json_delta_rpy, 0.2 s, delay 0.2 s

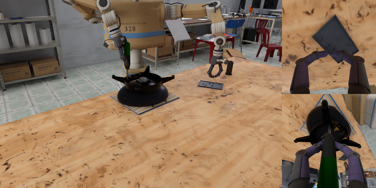R 438 -167 202, 17 31 -93, -90 43 -2, 26, tips 0 -21 146, 0 21 146. L 447 395 47, 0 0 -100, 20 -98 0, 6, tips 0 12 130, 0 -11 131. Base. Camera 1518 -424 542, -86 26 -43, 30 96 0

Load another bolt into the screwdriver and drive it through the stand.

{"right": {"position": {"x": 0.1, "y": 0.2, "z": -2.1}, "grip": 0.09}, "left": {"grip": 0.04}}
